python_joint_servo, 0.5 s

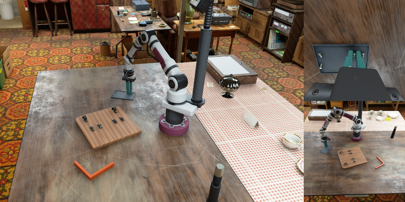R joints 111 50 92 -12 45 43, -157 -415 15, 0 0 -100, -26 97 0, 8. Camera 1142 506 932, -74 -42 -52, -51 86 3
arm.servo_j([1.929, 0.871, 1.607, -0.205, 0.777, 0.750])
arm.gripper.move(0.008)

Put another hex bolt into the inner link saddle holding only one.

arm.servo_j([1.931, 0.839, 1.615, -0.214, 0.805, 0.742])
arm.gripper.move(0.000)
